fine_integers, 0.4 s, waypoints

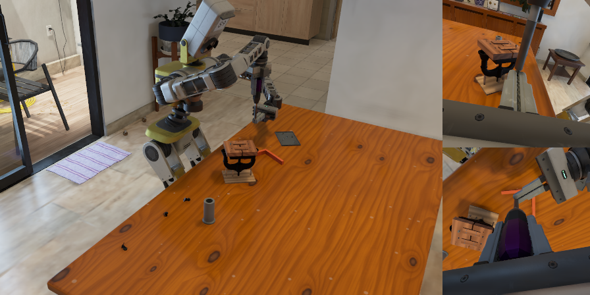R 329 57 318, 0 0 -100, 32 95 0, 32. L 329 66 175, -1 -100 -8, -100 1 0, 2. Base. Camera 1086 -1568 993, -44 77 -47, 86 51 3
32886,5664,31839,5097,30992,74,3215,32880,6627,17548,12651,-12710,11647,176,0,0,0

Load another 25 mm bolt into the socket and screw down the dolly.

32893,5663,31561,6863,30670,70,2215,32885,6630,17603,12651,-12718,11649,0,-4,2,3
